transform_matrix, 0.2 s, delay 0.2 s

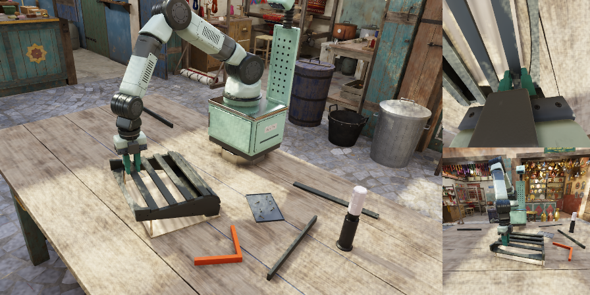R 514 -41 111, 0 -1 -100, 96 -27 0, 23. Camera 998 838 713, -63 -62 -47, -71 70 5
matrix: 0.267 0.964 -0.004 0.514 0.964 -0.267 -0.006 -0.041 -0.007 -0.002 -1.000 0.111; gripper: 0.023

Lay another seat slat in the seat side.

matrix: 0.267 0.964 -0.002 0.514 0.964 -0.267 -0.005 -0.041 -0.005 -0.001 -1.000 0.109; gripper: 0.038
